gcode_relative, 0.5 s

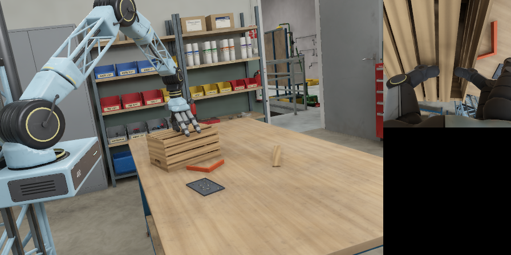R 482 631 925, 1 1 -100, 44 -90 0, 32, tips 0 -29 158, 30 125 157, 0 26 160, -30 123 159. Base. Camera 447 -872 1250, 6 98 -20, 99 -9 -13

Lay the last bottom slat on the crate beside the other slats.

G91 G1 X40.7 Y-26.5 Z32.7 A0.0 B-0.1 C5.7 S40.9
M100 (thumb) 0.0 -4.0 0.5
M100 (middle) 0.0 4.9 0.1
